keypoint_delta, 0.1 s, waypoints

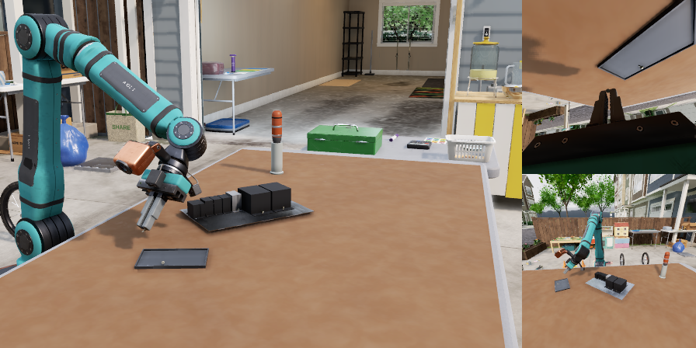R -256 406 1156, -37 73 -58, 84 0 -54, 6. Camera 475, 0 25 97, 100 0 0

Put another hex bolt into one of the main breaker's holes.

R478496516535508487529508500
